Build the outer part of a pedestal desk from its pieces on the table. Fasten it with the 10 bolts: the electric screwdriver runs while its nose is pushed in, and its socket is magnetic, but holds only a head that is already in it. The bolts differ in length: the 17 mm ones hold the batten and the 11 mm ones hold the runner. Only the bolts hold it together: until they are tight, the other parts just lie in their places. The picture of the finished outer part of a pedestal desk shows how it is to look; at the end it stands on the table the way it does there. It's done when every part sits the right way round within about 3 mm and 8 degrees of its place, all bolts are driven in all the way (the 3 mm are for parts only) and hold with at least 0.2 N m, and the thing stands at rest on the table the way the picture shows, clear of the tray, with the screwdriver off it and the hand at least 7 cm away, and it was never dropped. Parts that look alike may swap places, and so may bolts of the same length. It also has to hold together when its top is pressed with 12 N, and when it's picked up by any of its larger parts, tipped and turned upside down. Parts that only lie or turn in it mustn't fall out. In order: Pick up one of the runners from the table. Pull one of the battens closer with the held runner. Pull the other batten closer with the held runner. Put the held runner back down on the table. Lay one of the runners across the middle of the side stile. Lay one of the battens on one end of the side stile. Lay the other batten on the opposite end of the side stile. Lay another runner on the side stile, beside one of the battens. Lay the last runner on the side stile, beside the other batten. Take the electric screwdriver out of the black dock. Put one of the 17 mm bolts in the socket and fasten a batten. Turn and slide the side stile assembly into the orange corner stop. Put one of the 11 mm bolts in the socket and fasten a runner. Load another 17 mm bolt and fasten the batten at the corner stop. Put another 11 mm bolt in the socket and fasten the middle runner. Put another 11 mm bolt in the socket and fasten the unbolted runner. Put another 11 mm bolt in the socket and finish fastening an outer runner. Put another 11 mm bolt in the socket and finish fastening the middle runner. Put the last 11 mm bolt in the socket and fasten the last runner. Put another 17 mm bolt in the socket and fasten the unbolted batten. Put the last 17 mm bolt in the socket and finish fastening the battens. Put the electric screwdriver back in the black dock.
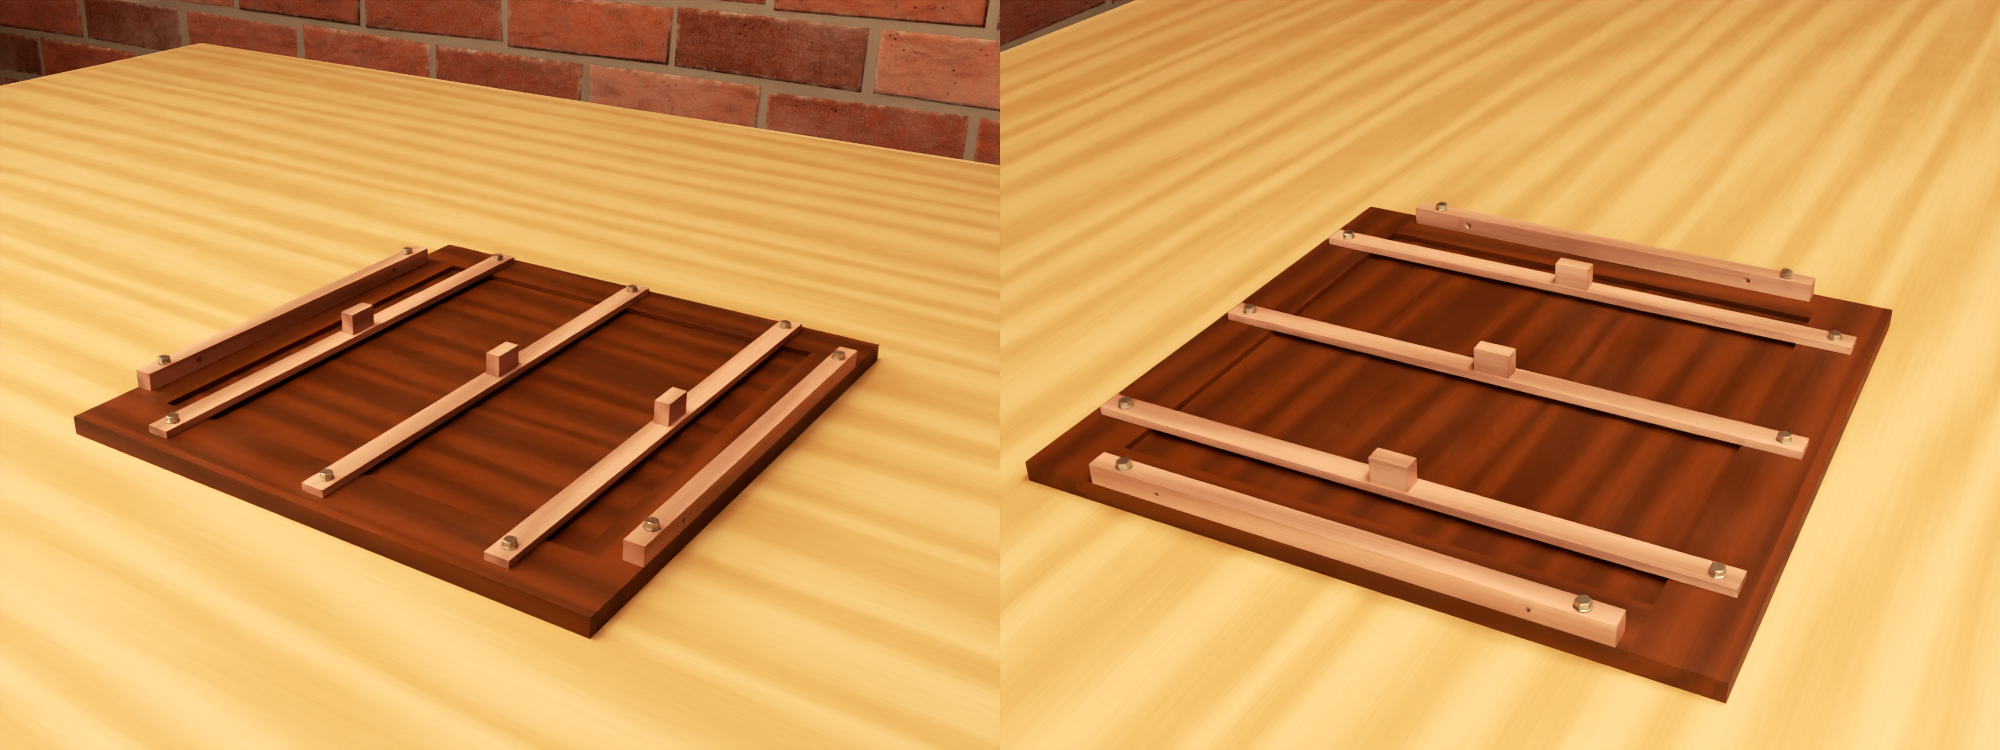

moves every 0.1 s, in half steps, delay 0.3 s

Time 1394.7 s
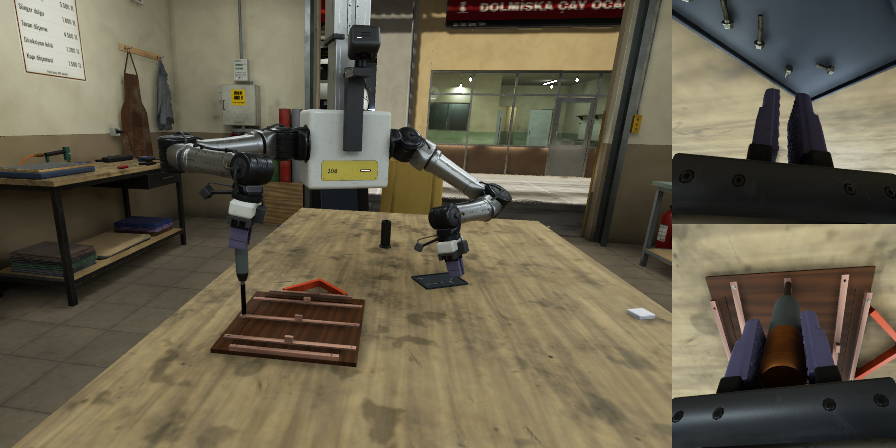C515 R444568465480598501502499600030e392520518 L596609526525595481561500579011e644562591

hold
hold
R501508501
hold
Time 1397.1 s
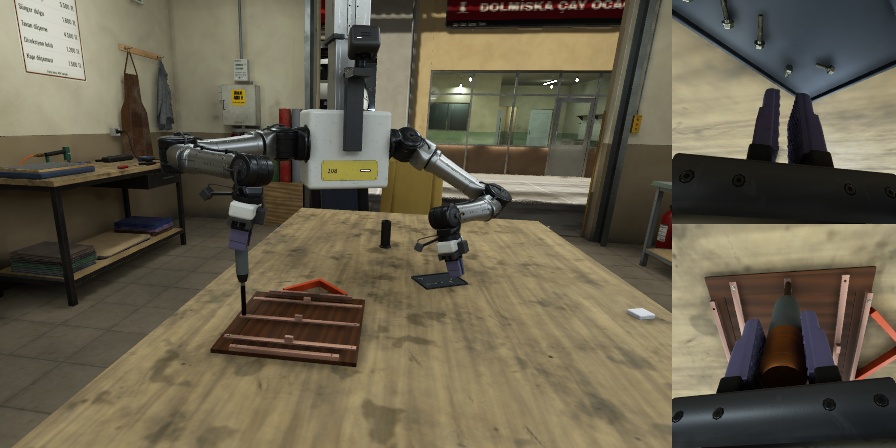C515 R444569465480598501502499600030e392520518 L596609526525595481561500579011e644562591

hold
hold
hold
hold
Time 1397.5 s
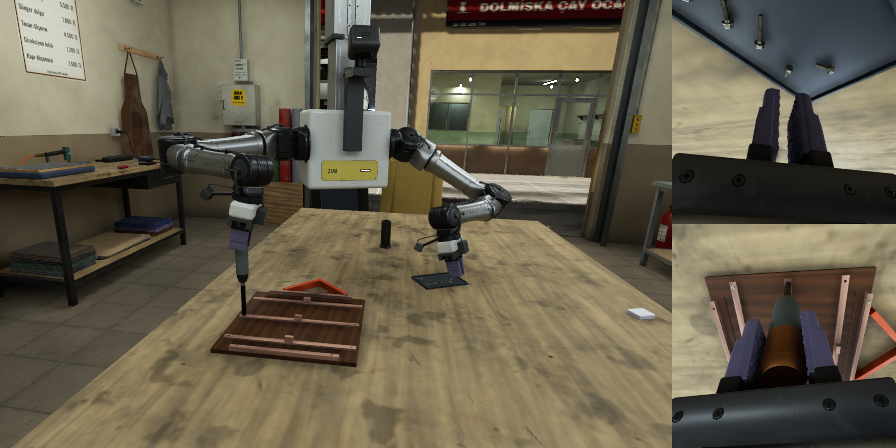C515 R444569465480598501502500600030e392520518 L596609526525595481561500579011e644562591

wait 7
L501502501
L503506500
L503510500
L501510501
L501510501500498500500
L501510501
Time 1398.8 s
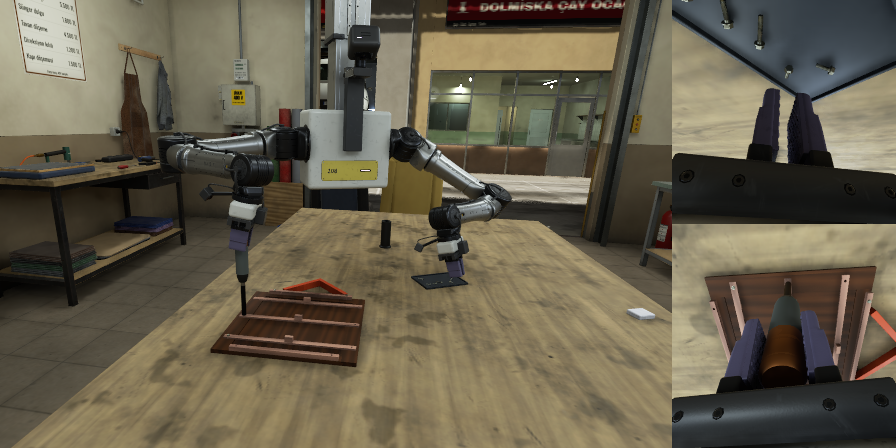C515 R444569465480598501502500600030e392520518 L596610526525595481561500579011e644562592

L501510501
L501510501
L501510499
L501508499
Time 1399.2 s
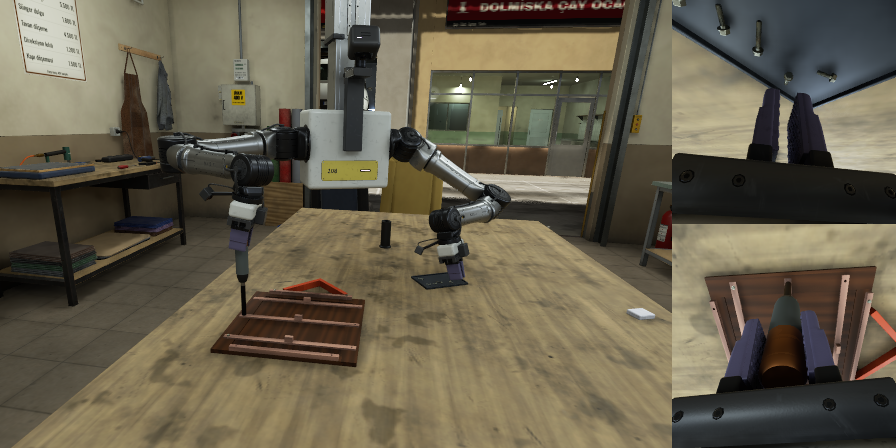C515 R444569465480598501502500600030e392520518 L596612526525595481560500580011e643563592

L500506500
L500506503
L500506503
L501506501
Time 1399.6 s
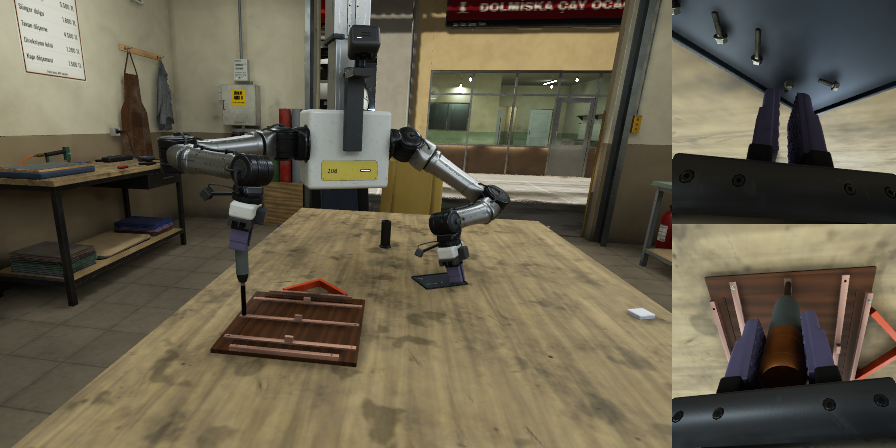C515 R444569465480598501502500600030e392520518 L597613525525595481560500580011e643564592

L500506500
L501500501
hold
hold
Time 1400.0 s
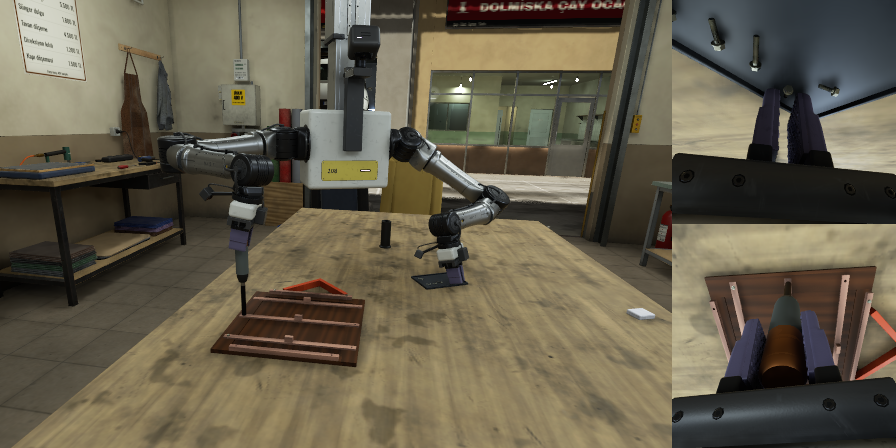C515 R444569465480598501502500600030e392520518 L596614525525595481560500580011e643564592

hold
hold
hold
hold
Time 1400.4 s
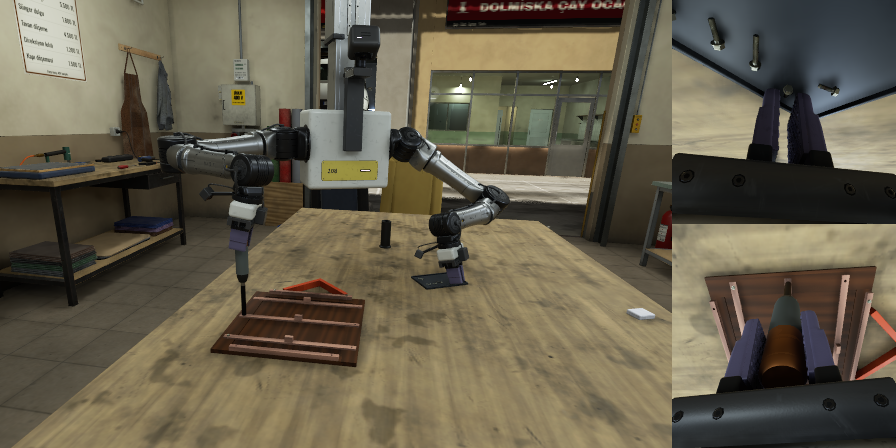C515 R444569465480598501502500600030e392520518 L597614525525595481560500580011e643564592

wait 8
L501502501500500500488
hold
hold
hold
hold
hold
hold
hold
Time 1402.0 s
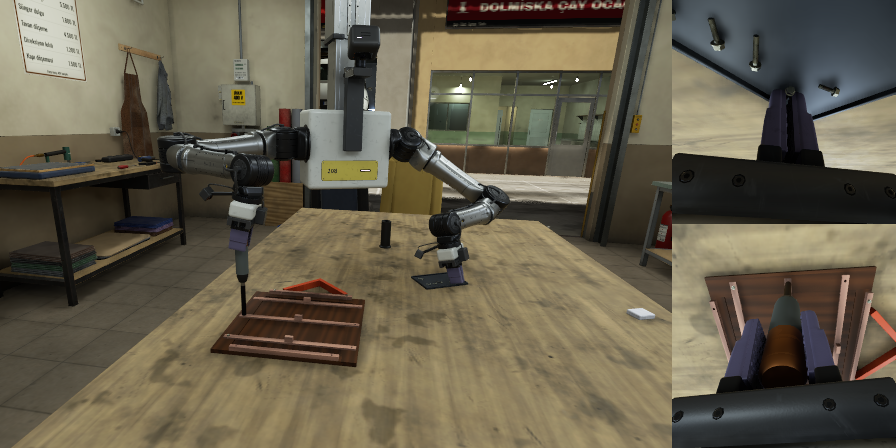C515 R444569465480598501502500600030e392520518 L597614525525595481560500580001e643564592

hold
hold
hold
hold
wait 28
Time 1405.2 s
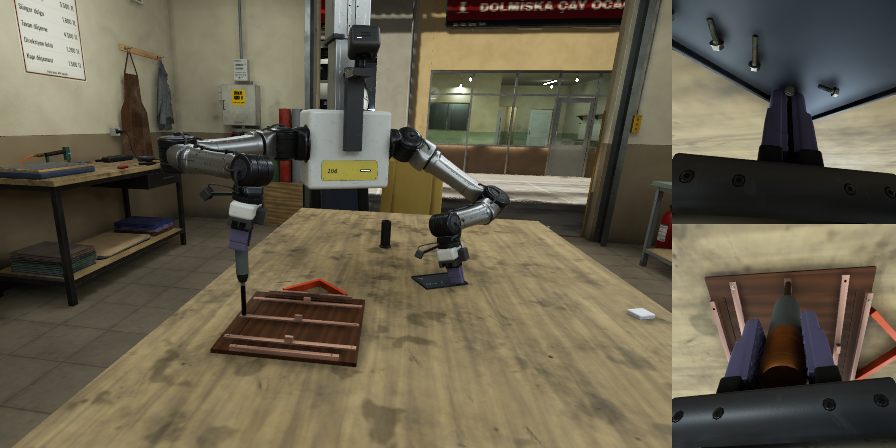C515 R444569465480598501502500600030e392520518 L597614525525595481560500580001e643564592

hold
hold
hold
hold
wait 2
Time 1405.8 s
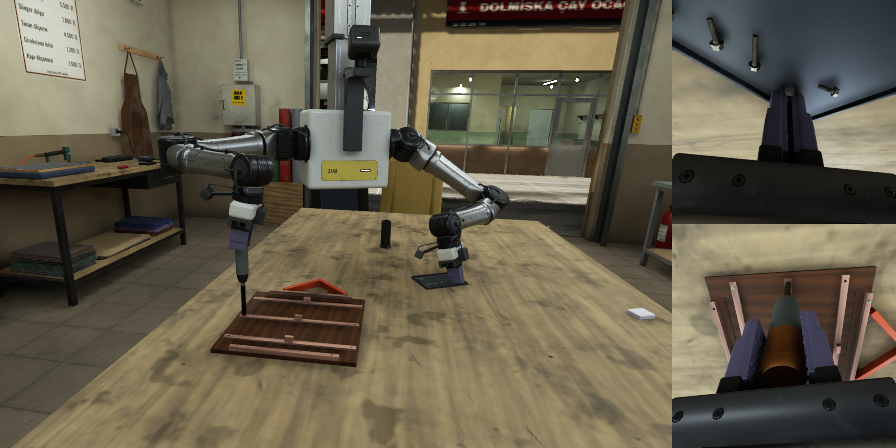C515 R444569465480598501502500600030e392520518 L597614525525595481560500580001e643564592

hold
hold
hold
hold
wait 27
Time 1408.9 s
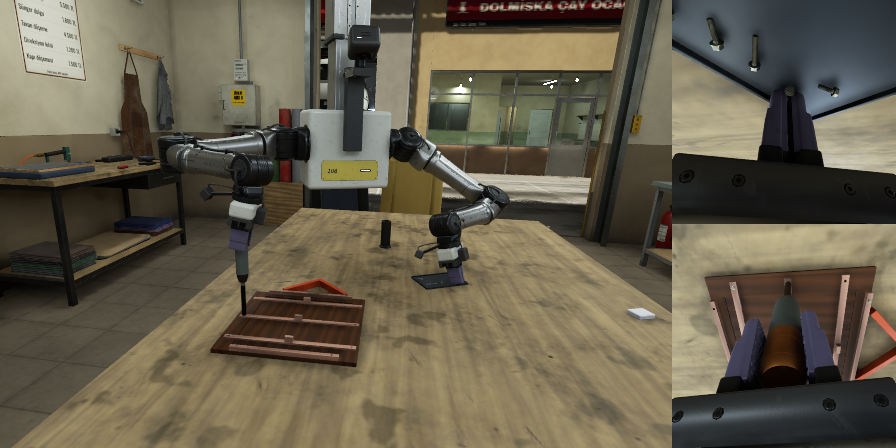C515 R444569465480598501502500600030e392520518 L597614525525595481560500580001e643564592

hold
hold
hold
hold
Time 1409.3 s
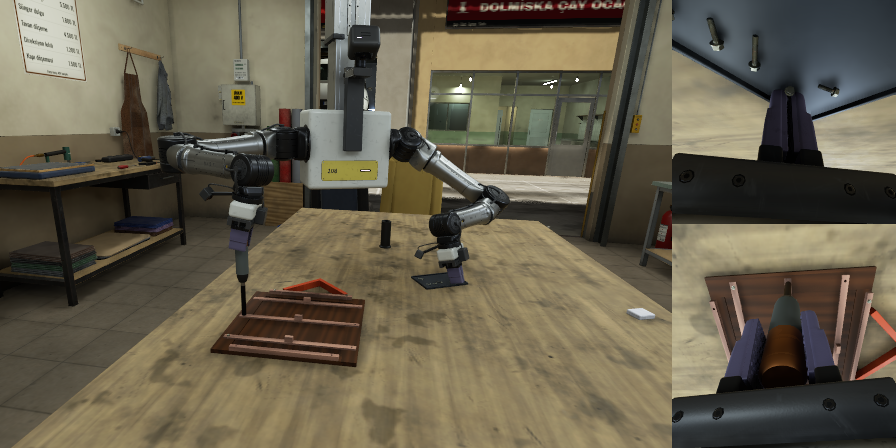C515 R444569465480598501502500600030e392520518 L597614525525595481560500580001e643564592

hold
R499504501
R499500504497500500500
R492498515491500495500
R483500531480500490500
R474504544472500483500 L499502501
R472508550468500482500
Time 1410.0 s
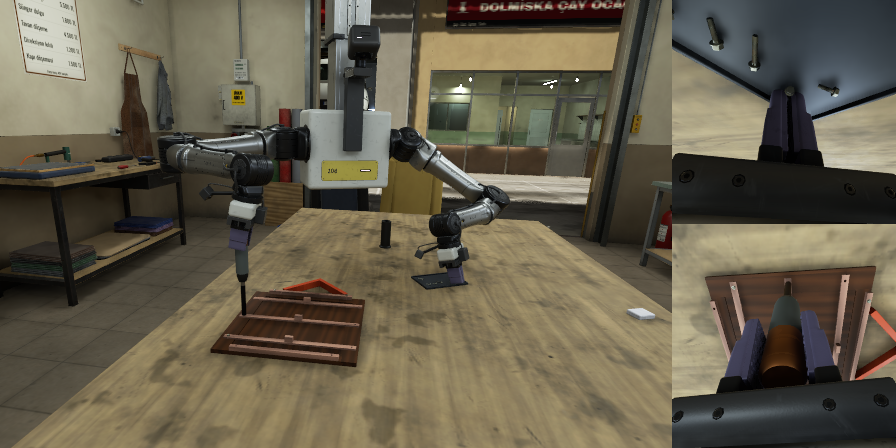C515 R444569466480598500502501600030e390520520 L597614525525595481560500580001e643564592

R472512550468500482500
R473516548469500483500
R475520547472500483500
R475522547472500483500
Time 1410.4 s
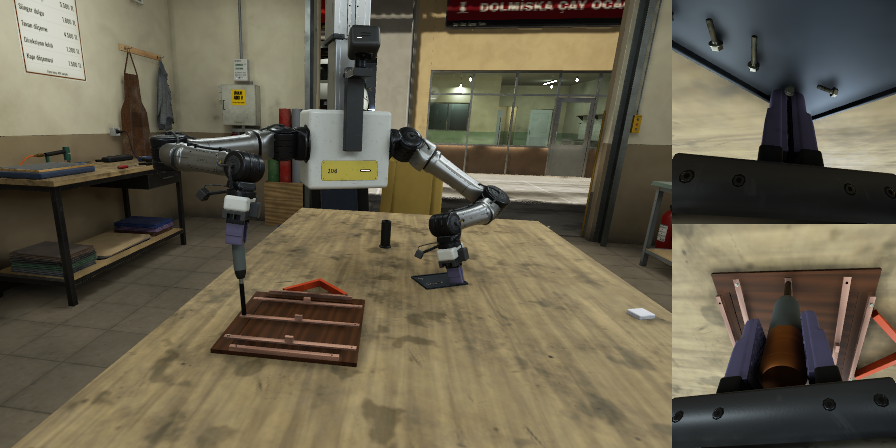C515 R439570475492597479503521598030e376520536 L597614526525595481560500580001e643564592

R480514538478500486500
R489496522490500494500
R497484503
hold
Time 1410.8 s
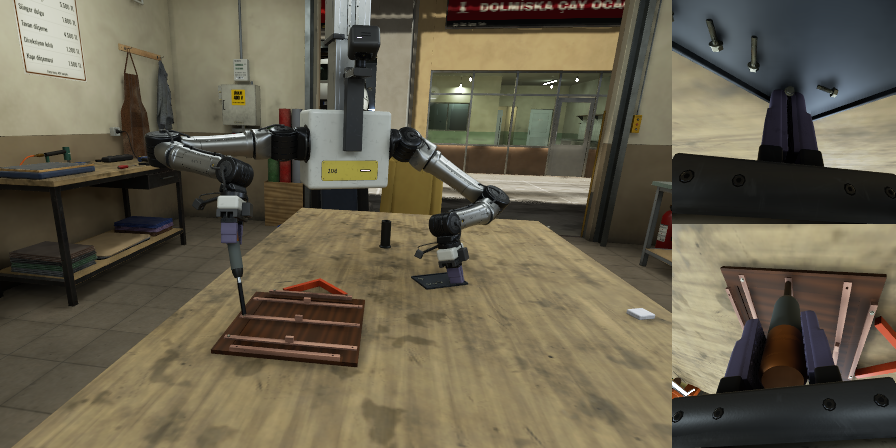C515 R434574484503590458507542590030e367518553 L597614526525595481560500580001e643564592

hold
hold
hold
hold
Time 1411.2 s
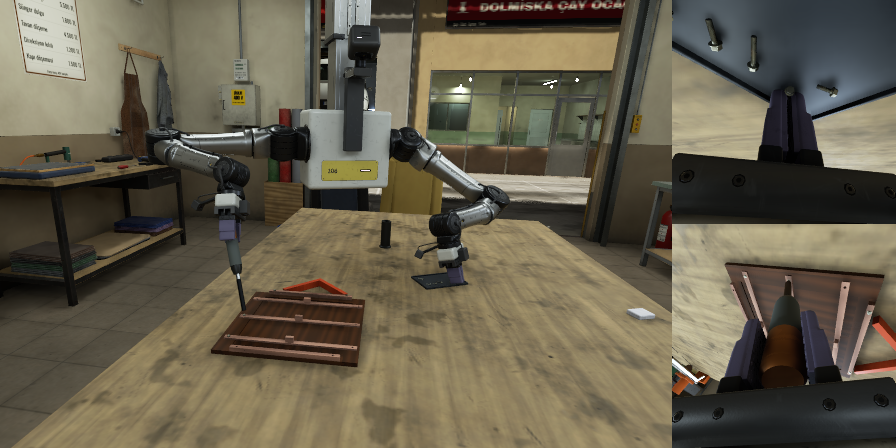C515 R433572486505589456508544589030e367518554 L597614526525595481560500580001e643564592

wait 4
R500496500 L500500500
R500490500 L499494499500502500500
R503484500500498500500 L498486496501506499500
R514476499500494503500 L499472483500514497500
R530470497500490506500 L498458469500522494500
R549466498502486510500 L497446449501534493500
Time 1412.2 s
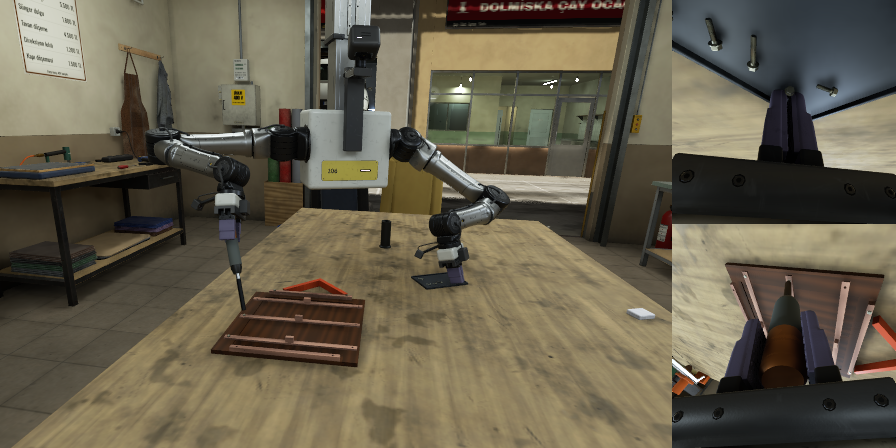C515 R433571486505590456508544590030e367517554 L596614526525595481561500579001e643564592

R565466502504482511500 L496440432502544491500
R582470501505478512500 L492438418502552489500
R594476500507476514500e557504409 L488438411499558486500
R599478500507476514500 L483438408499562483500
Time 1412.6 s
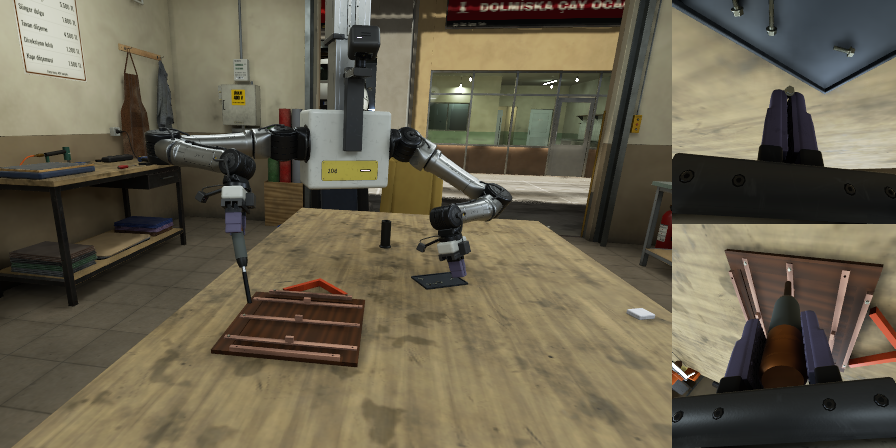C515 R440566486503591458498542591030e370518546 L596605518525594477575497566001e643559585

R599476500507474514500e576496405 L483440405500566482500
R599476500507474514500 L482448409500570479500e485466436
R598470501505474512500 L480448411498572475500
R601472501506474511500 L479450415497576470500
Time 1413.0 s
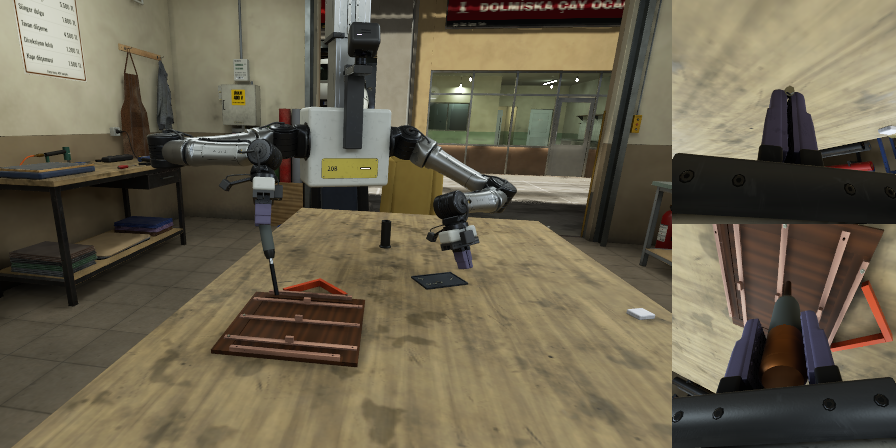C515 R460561486501593462479537590030e384519527 L593592500523592467594487530001e639551572

R599478500508474512500 L475460422499578467500
R599478500508474512500 L472464429498580463500
R599478500506474511500 L466466435498580460500
R598478498506474511500 L464476447496580456500e482460466
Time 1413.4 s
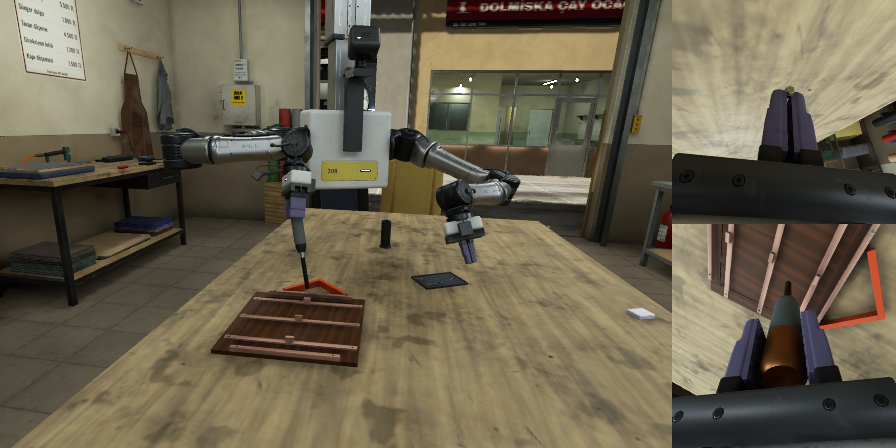C515 R480555486499594467458529586030e403517510 L589582482520587456593468479001e635543561

R598478498508474512500 L461484457496578454500
R599478500509474511500e604476467 L458494469494576452500
R601478501508472509500 L455500479494574449500
R598476501508472509500 L450510490491574447500
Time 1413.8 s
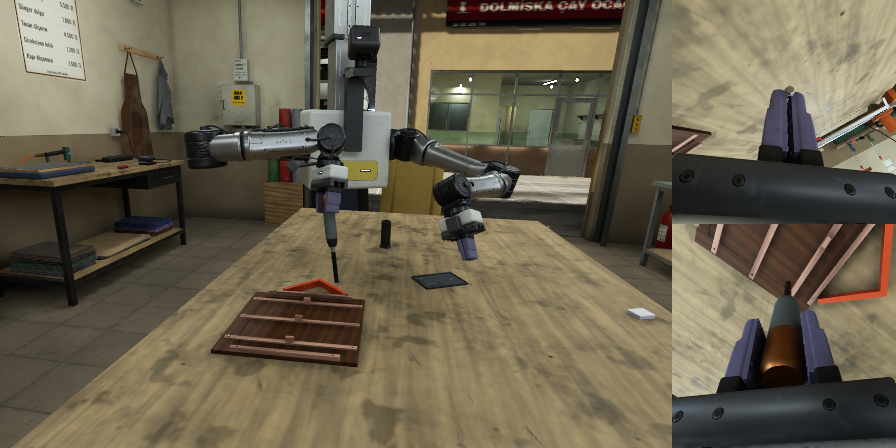C515 R500551485496596472441520578030e424514500 L582576469516581444554445437001e631535553

R597478503508474509500 L448520502491572444500
R594478503509476508500e599474494 L444526515492568442500
R588484503509476508500e589460502 L440532522491566441500
R569490500506478505500 L440540532489564440500
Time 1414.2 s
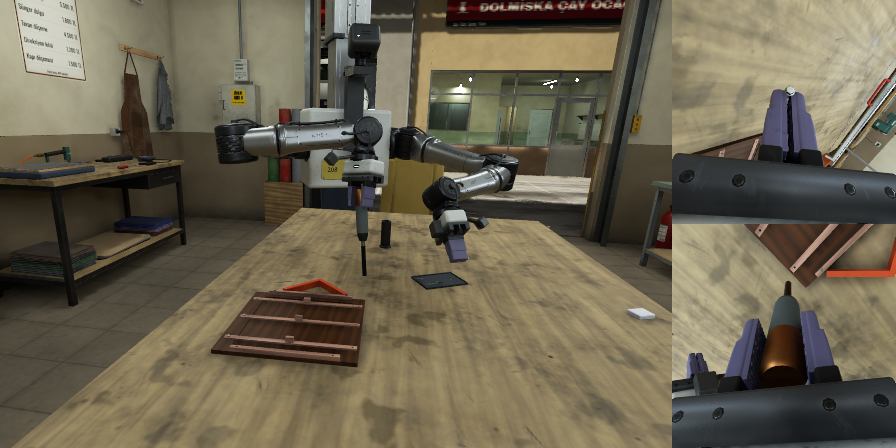C515 R521547485493597478425510566030e446510495 L573577466512573432493433426001e628531549

R552496501504484504500 L437546541488560438500
R534502501503490503500 L436552551488556438500e467500476
R518506500501494501500 L437560556489552440500
R513502501 L438560558489546443500
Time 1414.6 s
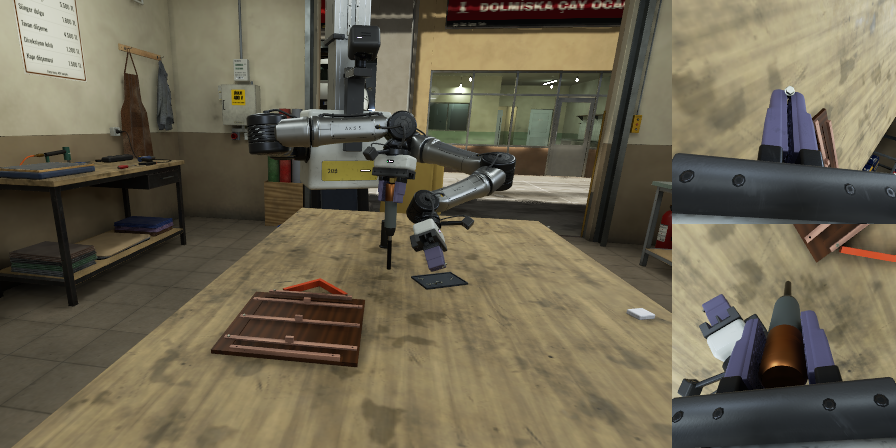C515 R538544486491598482415502553030e462505496 L561584471507563423435445449001e624531546

L445558556488540447500
L452546548490532457500
L466532539491524465500
R501498499501500499500 L480516525494516476500
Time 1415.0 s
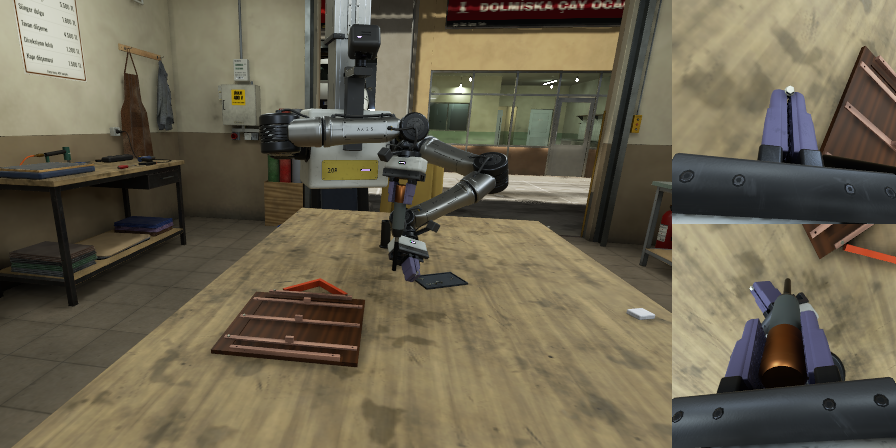C515 R541545486489598482413499550030e465505496 L548595482503554416405476482001e615533540

L490508515498510485500
hold
L499500501
hold
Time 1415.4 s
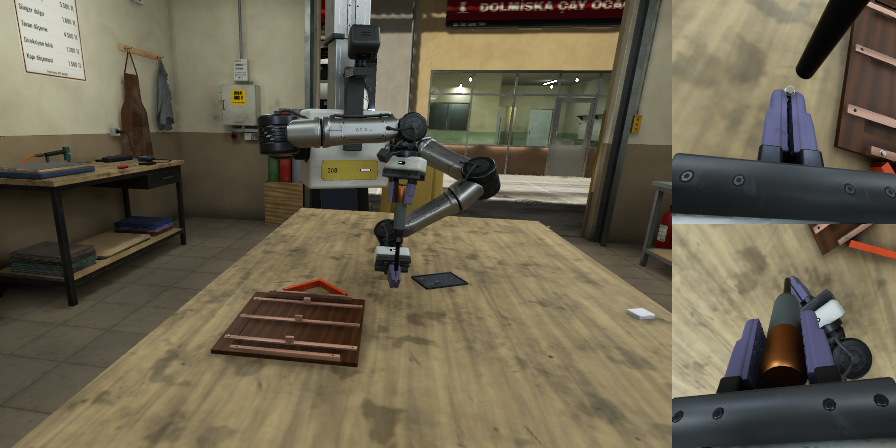C515 R541545486491598483413500550030e464505496 L542601489501549413400498498001e610535538

R500498500499500501500
hold
hold
L499500499500502500500
hold
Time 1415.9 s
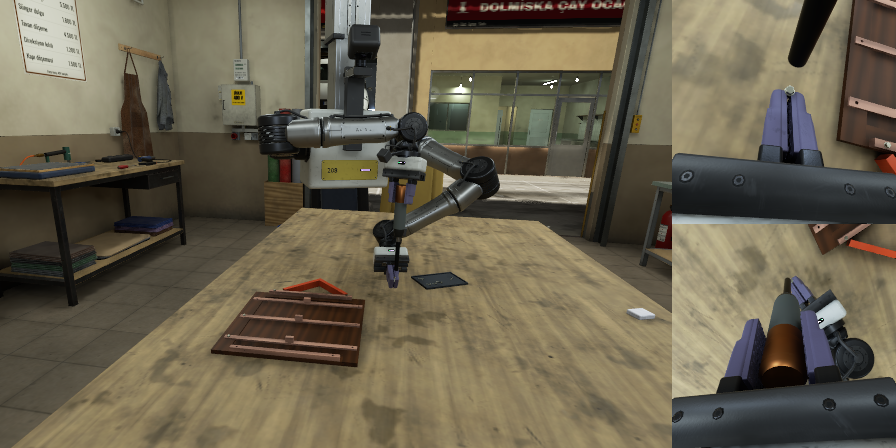C515 R541545486490598483413500550030e465505496 L542601490501549413400500499001e610535538

hold
hold
hold
hold
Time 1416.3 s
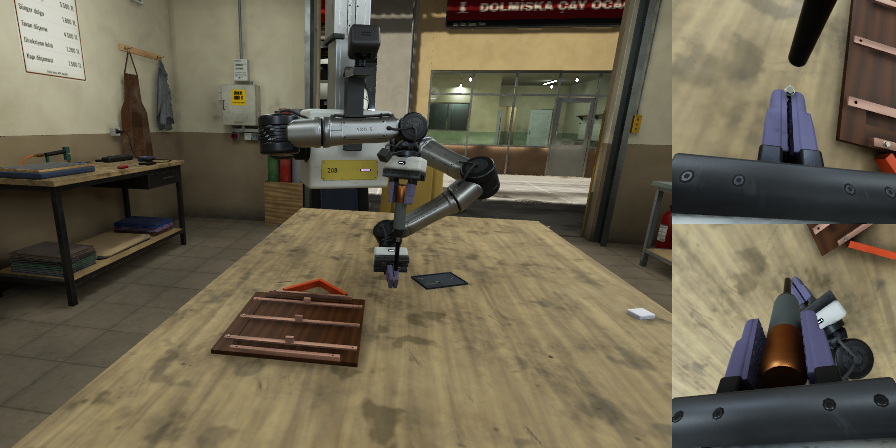C515 R541545486490598483413500550030e465505496 L541601490500549413400500500001e610535538

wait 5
R499502501
R499510507
R499516510
R498520509
R498518506
R497516503 L500498500
R499510501
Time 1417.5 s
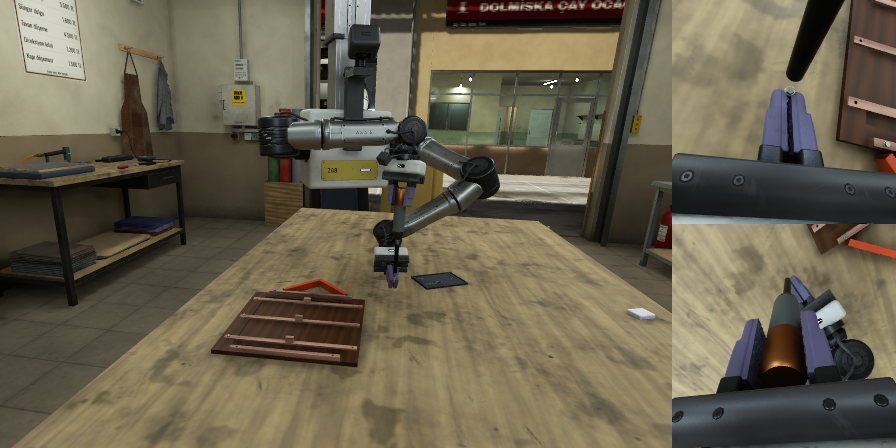C515 R541548488490598483413500550030e464507496 L541601490500549413400500500001e610535538

R500506500
R500504500
hold
hold
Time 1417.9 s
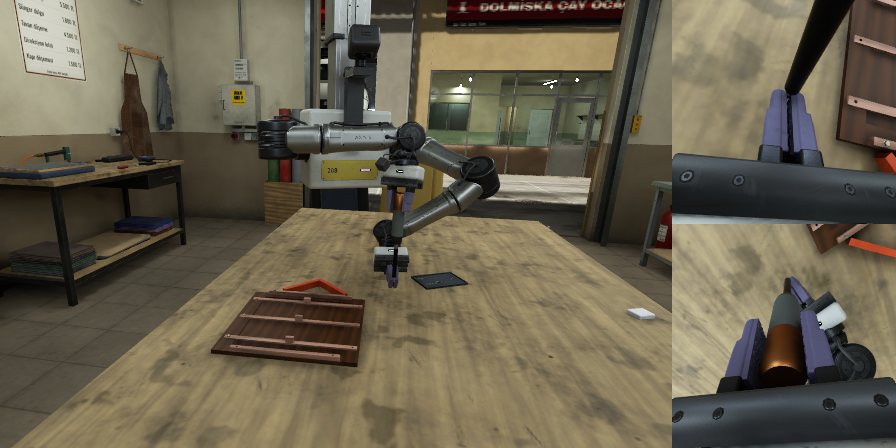C515 R541551488490598483413500550030e464508496 L541602490500549413400500500001e610535538

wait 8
R501502501
R503500503
hold
R501500501503502500500
R499498501503514500500
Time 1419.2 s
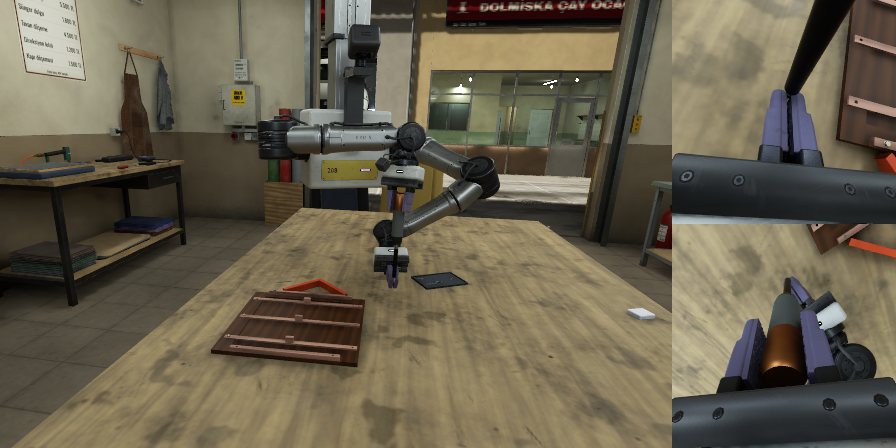C515 R541551488490598482413500550030e464508496 L541601490500549413400500500001e610535538

R496498502501530501500
R499500501501538501500
R500500500501540501500
R500500500501540501500
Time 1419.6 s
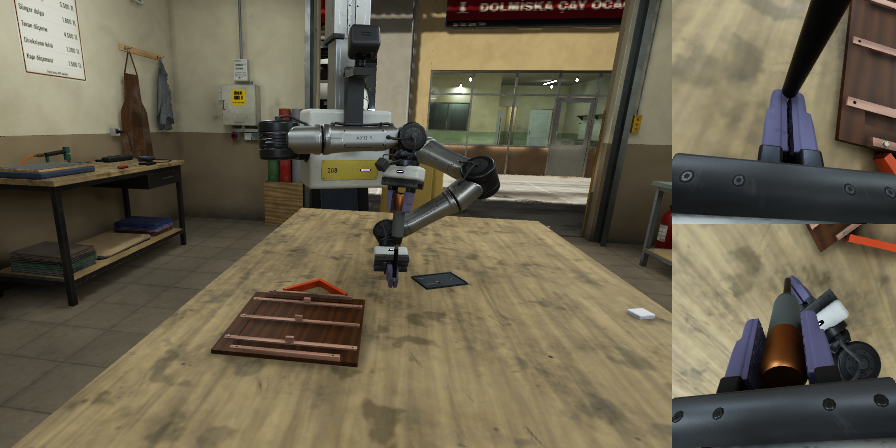C515 R541551489489598483419500559030e465509496 L541601490500549413400500500001e610534538

R499500501501540501500
R497500503501540501500 L501500499
R497500503501540501500
R499500501501540501500
